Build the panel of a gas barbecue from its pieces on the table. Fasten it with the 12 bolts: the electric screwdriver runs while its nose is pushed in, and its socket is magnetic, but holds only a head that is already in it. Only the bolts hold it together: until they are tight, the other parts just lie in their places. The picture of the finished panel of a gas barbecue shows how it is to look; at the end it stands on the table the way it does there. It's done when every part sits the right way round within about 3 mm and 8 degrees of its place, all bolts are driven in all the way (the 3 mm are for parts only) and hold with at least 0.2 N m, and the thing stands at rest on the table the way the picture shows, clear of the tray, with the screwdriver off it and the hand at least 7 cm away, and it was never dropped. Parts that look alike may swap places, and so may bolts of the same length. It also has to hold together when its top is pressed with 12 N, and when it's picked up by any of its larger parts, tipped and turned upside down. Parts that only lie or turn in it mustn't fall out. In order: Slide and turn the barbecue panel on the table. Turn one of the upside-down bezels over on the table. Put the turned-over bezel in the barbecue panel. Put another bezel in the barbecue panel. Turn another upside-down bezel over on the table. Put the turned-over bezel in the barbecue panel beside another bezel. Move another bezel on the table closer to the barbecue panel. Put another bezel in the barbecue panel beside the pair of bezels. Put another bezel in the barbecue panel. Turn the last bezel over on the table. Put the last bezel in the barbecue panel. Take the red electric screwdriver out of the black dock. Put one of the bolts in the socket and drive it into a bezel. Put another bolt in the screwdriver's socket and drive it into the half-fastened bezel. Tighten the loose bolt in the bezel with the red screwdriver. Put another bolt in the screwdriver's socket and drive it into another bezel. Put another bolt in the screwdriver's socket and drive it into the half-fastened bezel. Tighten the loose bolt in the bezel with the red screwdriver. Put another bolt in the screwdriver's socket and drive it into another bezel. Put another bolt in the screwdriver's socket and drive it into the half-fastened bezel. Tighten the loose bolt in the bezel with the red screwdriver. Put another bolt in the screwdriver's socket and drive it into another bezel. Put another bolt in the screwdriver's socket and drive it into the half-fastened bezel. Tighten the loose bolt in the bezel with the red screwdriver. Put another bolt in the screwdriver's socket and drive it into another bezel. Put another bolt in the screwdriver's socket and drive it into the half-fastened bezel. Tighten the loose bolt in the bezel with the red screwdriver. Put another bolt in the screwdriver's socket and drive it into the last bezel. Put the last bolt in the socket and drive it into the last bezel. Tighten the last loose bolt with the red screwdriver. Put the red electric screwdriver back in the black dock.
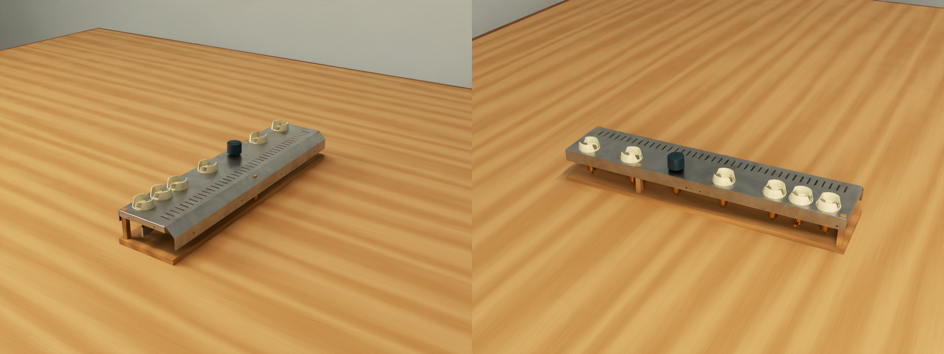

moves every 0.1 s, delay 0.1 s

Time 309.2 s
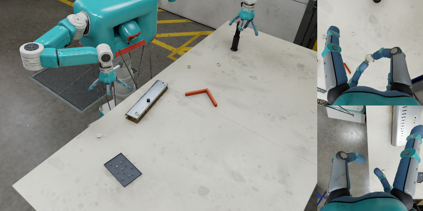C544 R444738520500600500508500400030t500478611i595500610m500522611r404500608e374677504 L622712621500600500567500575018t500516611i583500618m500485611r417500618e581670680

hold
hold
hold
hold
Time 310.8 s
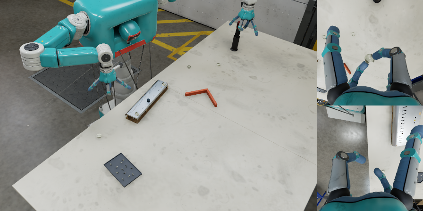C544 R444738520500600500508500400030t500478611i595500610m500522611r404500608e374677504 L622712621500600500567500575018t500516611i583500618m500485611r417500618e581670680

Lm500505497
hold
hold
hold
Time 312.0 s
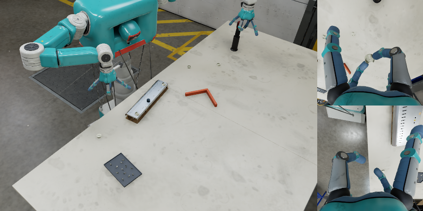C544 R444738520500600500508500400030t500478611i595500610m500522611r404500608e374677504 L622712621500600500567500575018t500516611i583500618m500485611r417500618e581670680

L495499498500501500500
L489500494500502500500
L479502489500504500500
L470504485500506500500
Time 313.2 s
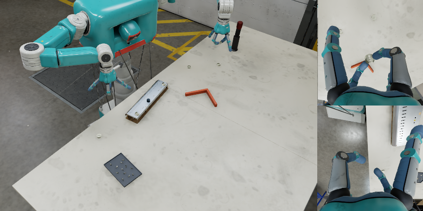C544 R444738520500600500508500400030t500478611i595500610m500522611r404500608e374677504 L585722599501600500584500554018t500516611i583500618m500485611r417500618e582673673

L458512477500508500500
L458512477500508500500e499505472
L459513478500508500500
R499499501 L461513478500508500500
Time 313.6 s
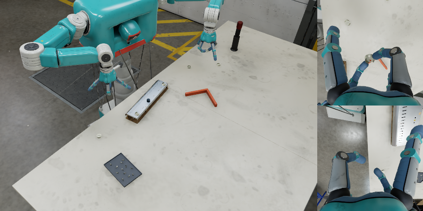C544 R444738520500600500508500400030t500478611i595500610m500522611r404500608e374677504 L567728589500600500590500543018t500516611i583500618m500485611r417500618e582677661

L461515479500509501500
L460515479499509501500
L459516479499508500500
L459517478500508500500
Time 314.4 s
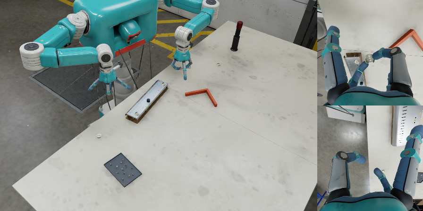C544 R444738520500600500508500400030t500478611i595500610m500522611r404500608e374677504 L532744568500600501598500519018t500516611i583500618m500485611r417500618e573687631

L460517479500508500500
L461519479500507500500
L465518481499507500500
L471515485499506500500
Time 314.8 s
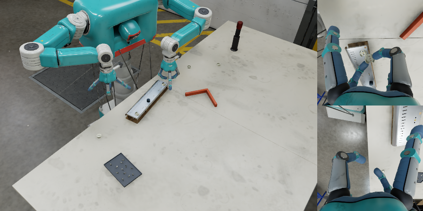C544 R444738520500600500508500400030t500478611i595500610m500522611r404500608e374677504 L515753559500600501600500508018t500516611i583500618m500485611r417500618e562693617

L480509490499504500500
L487505494500502500500
L494502497500501500500
hold
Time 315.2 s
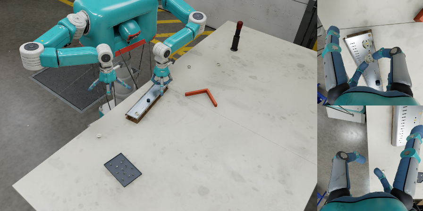C544 R444738520500600500508500400030t500478611i595500610m500522611r404500608e374677504 L507758555500600500600500502018t500516611i583500618m500485611r417500618e554696610

hold
hold
hold
hold
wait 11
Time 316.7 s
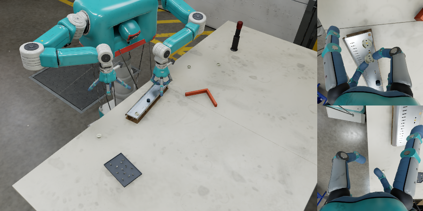C544 R444738520500600500508500400030t500478611i595500610m500522611r404500608e374677504 L507758554500600500600500502018t500516611i583500618m500485611r417500618e554696610

hold
hold
hold
hold
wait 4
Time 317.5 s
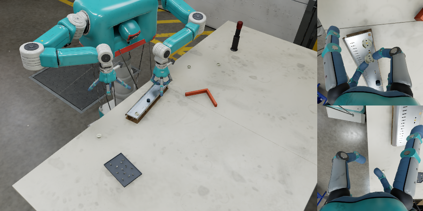C544 R444738520500600500508500400030t500478611i595500610m500522611r404500608e374677504 L507758554500600500600500502018t500516611i583500618m500485611r417500618e554696610

hold
hold
hold
hold
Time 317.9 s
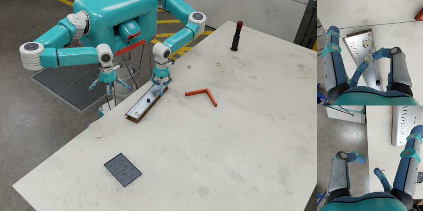C544 R444738520500600500508500400030t500478611i595500610m500522611r404500608e374677504 L507758554500600500600500502018t500516611i583500618m500485611r417500618e554696610

hold
hold
hold
hold
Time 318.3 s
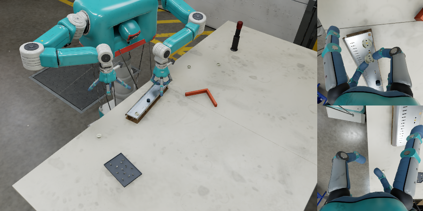C544 R444738520500600500508500400030t500478611i595500610m500522611r404500608e374677504 L507758554500600500600500502018t500516611i583500618m500485611r417500618e553696610

hold
hold
hold
hold
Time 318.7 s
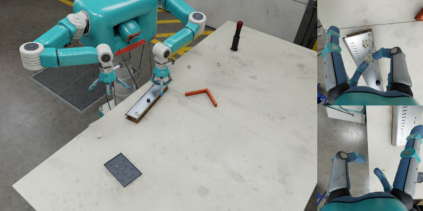C544 R444738520500600500508500400030t500478611i595500610m500522611r404500608e374677504 L507758554500600500600500502018t500516611i583500618m500485611r417500618e553696610

hold
hold
hold
hold
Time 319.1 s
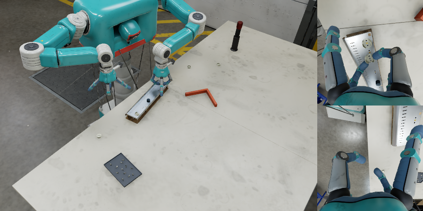C544 R444738520500600500508500400030t500478611i595500610m500522611r404500608e374677504 L507758554500600500600500502018t500516611i583500618m500485611r417500618e553696610

hold
hold
hold
hold
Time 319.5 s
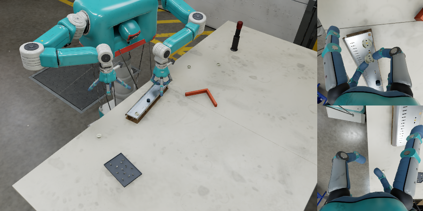C544 R444738520500600500508500400030t500478611i595500610m500522611r404500608e374677504 L507758554500600500600500502018t500516611i583500618m500485611r417500618e553696610

hold
hold
hold
hold
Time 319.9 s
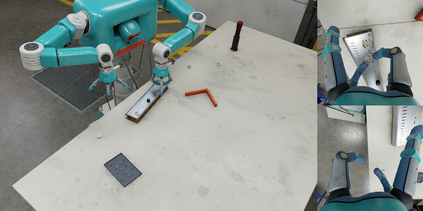C544 R444738520500600500508500400030t500478611i595500610m500522611r404500608e374677504 L507758554500600500600500502018t500516611i583500618m500485611r417500618e553696610

hold
hold
hold
hold
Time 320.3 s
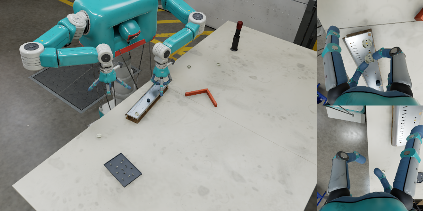C544 R444738520500600500508500400030t500478611i595500610m500522611r404500608e374677504 L507758554500600500600500502018t500516611i583500618m500485611r417500618e553696610

hold
Lm500504498
L500500501i501500499m500503498r499500499
L500504501t500498499i503500498r498500499
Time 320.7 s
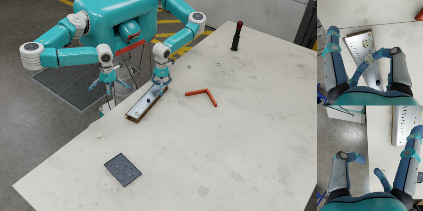C544 R444738520500600500508500400030t500478611i595500610m500522611r404500608e374677504 L507758554500600500600500502018t500516611i583500618m500485611r417500618e553696610

L500507501t500499499i504500498m500502499r497500498
L499508501i504500498r496500498
L499507501i503500498r497500498
L499504501i502500498r497500498
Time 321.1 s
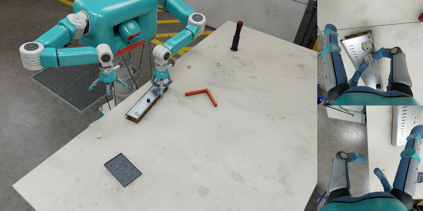C544 R444738520500600500508500400030t500478611i595500610m500522611r404500608e374677504 L507761555500600500600500502018t500516611i587500616m500485611r413500616e553698610

L500502500i502500498r496500497
Li503500498r495500496
Lr495500496
hold
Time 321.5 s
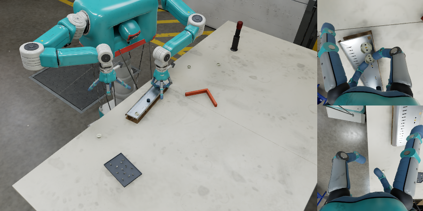C544 R444738520500600500508500400030t500478611i595500610m500522611r404500608e374677504 L507763554500600500600500502018t500517611i590500613m500485611r410500614e553699610

hold
hold
hold
hold
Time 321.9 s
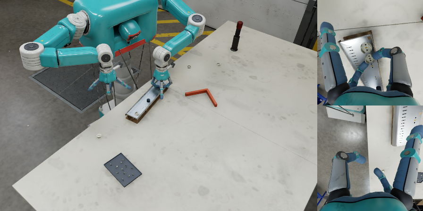C544 R444738520500600500508500400030t500478611i595500610m500522611r404500608e374677504 L507763555500600500600500502018t500517611i591500613m500485611r409500613e553699610

Lr498500498
Li501500499
hold
hold
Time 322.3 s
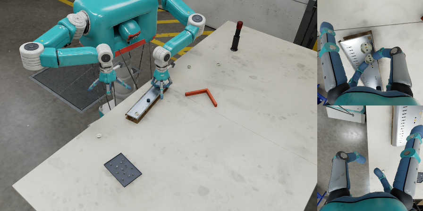C544 R444738520500600500508500400030t500478611i595500610m500522611r404500608e374677504 L507763555500600500600500502018t500517611i591500613m500485611r409500613e553699610

hold
hold
hold
hold
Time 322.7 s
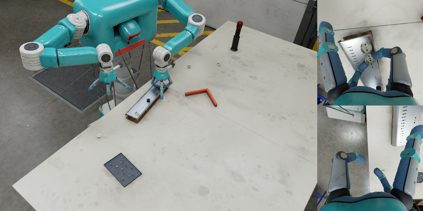C544 R444738520500600500508500400030t500478611i595500610m500522611r404500608e374677504 L507763555500600500600500502018t500517611i592500612m500485611r410500614e553699610

hold
hold
hold
hold
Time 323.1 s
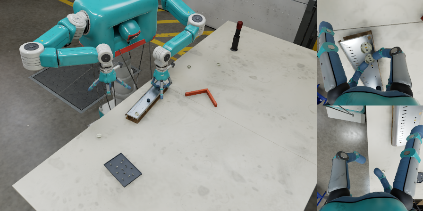C544 R444738520500600500508500400030t500478611i595500610m500522611r404500608e374677504 L507763555500600500600500502018t500517611i592500612m500485611r410500614e553699610

hold
hold
hold
hold
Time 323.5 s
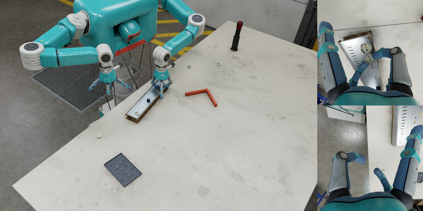C544 R444738520500600500508500400030t500478611i595500610m500522611r404500608e374677504 L507763555500600500600500502018t500517611i592500612m500485611r410500614e553699610

hold
hold
hold
hold
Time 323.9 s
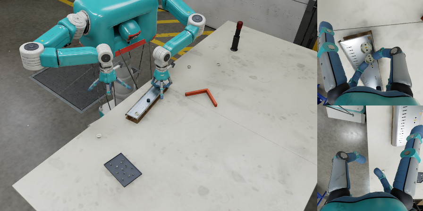C544 R444738520500600500508500400030t500478611i595500610m500522611r404500608e374677504 L507763555500600500600500502018t500517611i592500612m500485611r410500614e553699610

hold
Lt500499500
hold
hold
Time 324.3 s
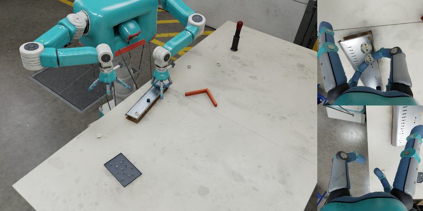C544 R444738520500600500508500400030t500478611i595500610m500522611r404500608e374677504 L507763555500600500600500502018t500517611i592500612m500485611r410500614e553699610

Lt500499499
hold
hold
hold
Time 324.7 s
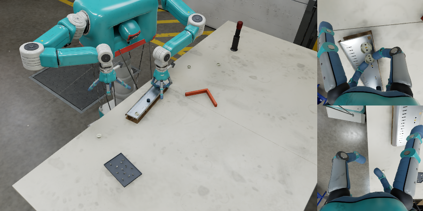C544 R444738520500600500508500400030t500478611i595500610m500522611r404500608e374677504 L507763555500600500600500502018t500517611i592500612m500485611r410500614e553699610

hold
hold
hold
hold
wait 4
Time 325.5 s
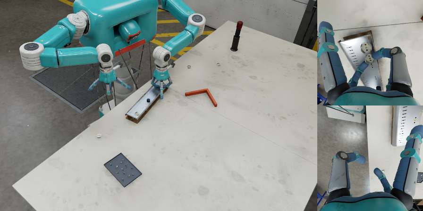C544 R444738520500600500508500400030t500478611i595500610m500522611r404500608e374677504 L507763555500600500600500502018t500517611i592500612m500485611r410500614e553699610

hold
hold
hold
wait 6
L499499501500499500500
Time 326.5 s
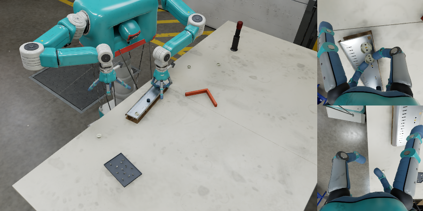C544 R444738520500600500508500400030t500478611i595500610m500522611r404500608e374677504 L507763555500600500600500502018t500517611i592500612m500485611r410500614e553699610

hold
hold
L500498501
hold
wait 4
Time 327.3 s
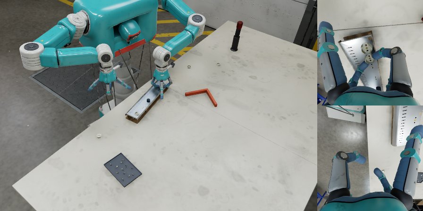C544 R444738520500600500508500400030t500478611i595500610m500522611r404500608e374677504 L507763555500600500600500503018t500517611i592500612m500485611r410500614e553699610

hold
hold
hold
hold
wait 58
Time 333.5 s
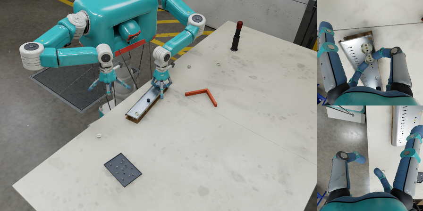C544 R444738520500600500508500400030t500478611i595500610m500522611r404500608e374677504 L507763555500600500600500503018t500517611i592500612m500485611r410500614e553699610

hold
hold
hold
hold
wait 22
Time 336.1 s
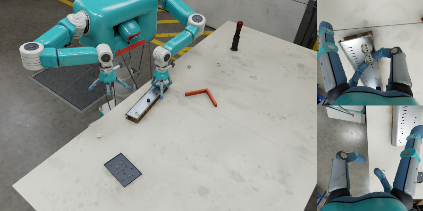C544 R444738520500600500508500400030t500478611i595500610m500522611r404500608e374677504 L507763555500600500600500503018t500517611i592500612m500485611r410500614e553699610

hold
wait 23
Lt500499500
hold
hold
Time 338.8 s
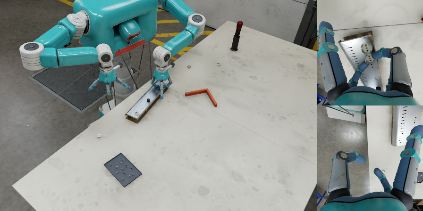C544 R444738520500600500508500400030t500478611i595500610m500522611r404500608e374677504 L507763555500600500600500503018t500517611i592500612m500485611r410500614e553699610

hold
Lt500499499
hold
hold
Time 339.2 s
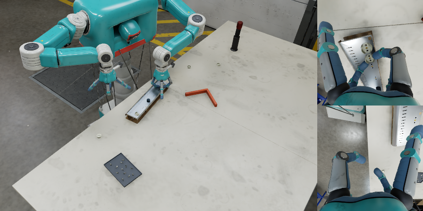C544 R444738520500600500508500400030t500478611i595500610m500522611r404500608e374677504 L507763555500600500600500503018t500517611i592500612m500485611r410500614e553699610

hold
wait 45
L500499501
hold
Lm500501499r497500498
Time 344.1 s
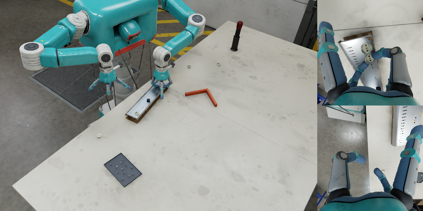C544 R444738520500600500508500400030t500478611i595500610m500522611r404500608e374677504 L507763555500600500600500503018t500517611i592500612m500485611r410500614e553699610

L499498500m500501500r499500499
Lt500501500m500499500r501500500
Lt500503500m500498500r501500501
Lt500504500m500496500r502500502
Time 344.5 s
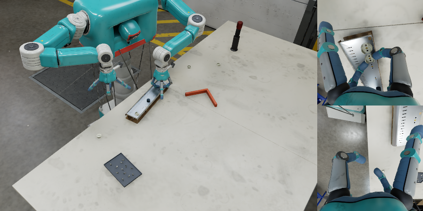C544 R444738520500600500508500400030t500478611i595500610m500522611r404500608e374677504 L507763555500600500600500503019t500517611i592500612m500485611r410500614e553699610

Lt500502500i502500498m500496500r498500498
Li503500497r496500496
Li504500497m500498500r496500497
Lt500502500m500497500
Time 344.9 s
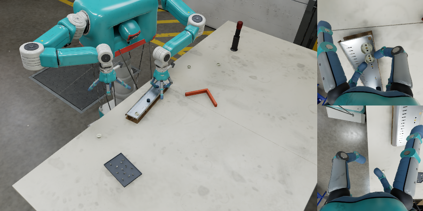C544 R444738520500600500508500400030t500478611i595500610m500522611r404500608e374677504 L507763555500600500600500503025t500520611i593500610m500481611r410500614e553699610

L500496501
L500493501r497500497
L503489503500502500500r497500497
L508485506500504500500r497500497
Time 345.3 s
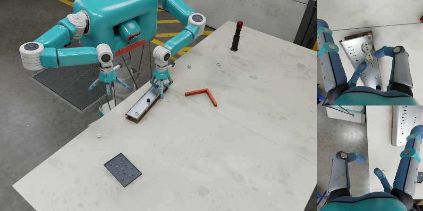C544 R444738520500600500508500400030t500478611i595500610m500522611r404500608e374677504 L508762555500600500600500502030t500522611i596500609m500479611r407500612e553699610

L516483512500507500500r498500498
L524485518500512500500
L533489525500516500500r498500498
L539493529500518500500t500501500m500499500r498500498
